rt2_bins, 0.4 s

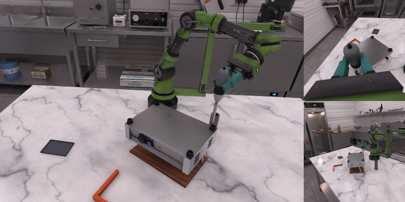R 374 189 343, 42 -74 -52, -87 -50 0, 36. Camera 1017 -8 666, -85 -4 -53, -6 100 2

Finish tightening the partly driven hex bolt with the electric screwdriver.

0 134 129 126 128 128 128 255
